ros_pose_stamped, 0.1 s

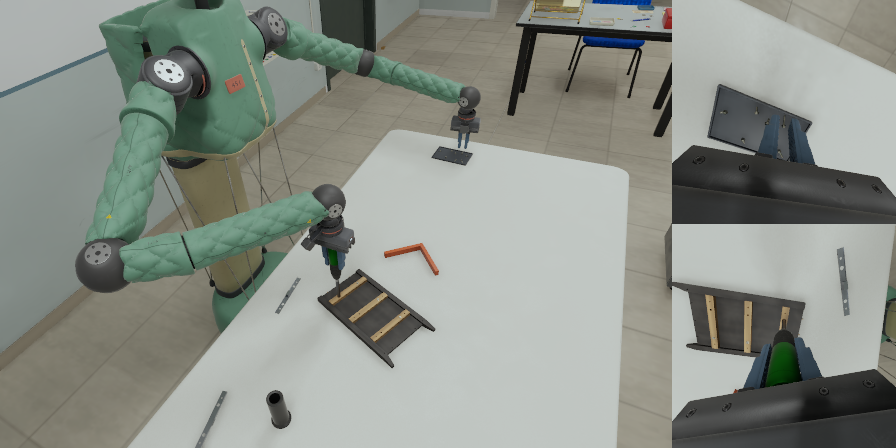R 622 -320 164, 0 1 -100, -100 0 0, 31. L 731 607 40, 0 0 -100, 99 13 0, 14. Camera 1071 -1028 1011, -40 65 -65, 88 46 -8
right_pose: {position: {x: 0.6220, y: -0.3198, z: 0.1636}, orientation: {x: -0.706, y: 0.708, z: 0.001, w: 0.003}}
right_gripper: {position: 0.0310}
left_pose: {position: {x: 0.7311, y: 0.6069, z: 0.0395}, orientation: {x: 0.659, y: 0.752, z: -0.001, w: 0.000}}
left_gripper: {position: 0.0145}

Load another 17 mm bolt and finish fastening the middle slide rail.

right_pose: {position: {x: 0.6174, y: -0.3293, z: 0.1643}, orientation: {x: -0.706, y: 0.708, z: 0.014, w: 0.036}}
right_gripper: {position: 0.0000}
left_pose: {position: {x: 0.7280, y: 0.6101, z: 0.0383}, orientation: {x: 0.601, y: 0.799, z: -0.002, w: 0.000}}
left_gripper: {position: 0.0115}
